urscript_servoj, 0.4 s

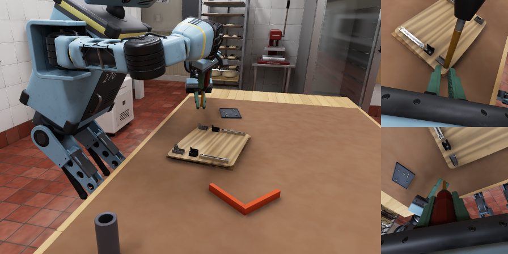R joints 119 25 -79 97 106 -81 98, 480 -6 207, -14 40 -91, -46 -84 -30, 30. L joints 105 48 -89 124 70 -43 8, 460 53 99, 23 -66 -72, -94 -33 0, 15. Torso joints 365. Base. Camera 662 -1072 426, -20 92 -35, 98 22 2
servoj([2.0826, 0.4358, -1.3720, 1.6914, 1.8428, -1.4164, 1.7077]) # right
rq_move(184) # right
servoj([1.8342, 0.8393, -1.5563, 2.1564, 1.2302, -0.7509, 0.1353]) # left
rq_move(220) # left
set_torso([0.365])
set_base([0.000, 0.000, 0.0000])

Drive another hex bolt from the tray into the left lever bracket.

servoj([2.0993, 0.4724, -1.3624, 1.7040, 1.8550, -1.4667, 1.6623]) # right
rq_move(254) # right
servoj([1.8520, 0.8815, -1.5433, 2.1854, 1.2730, -0.7610, 0.1110]) # left
